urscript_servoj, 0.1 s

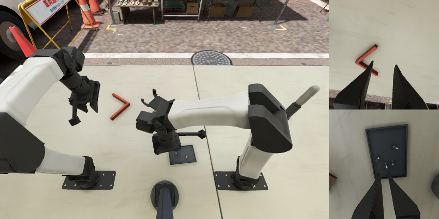R joints 71 12 107 62 91 -31, 175 -50 52, 0 -3 -100, -98 -21 1, 15. L joints -1 -13 107 72 89 -1, 288 304 159, 25 -1 -97, 0 100 -1, 40. Camera -85 0 639, 62 0 -78, 0 -100 0
servoj([1.2311, 0.2129, 1.8715, 1.0871, 1.5811, -0.5493]) # right
rq_move(203) # right
servoj([-0.0215, -0.2268, 1.8617, 1.2531, 1.5585, -0.0201]) # left
rq_move(118) # left

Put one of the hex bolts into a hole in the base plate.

servoj([1.2582, 0.2327, 1.9107, 1.0339, 1.5810, -0.5565]) # right
rq_move(202) # right
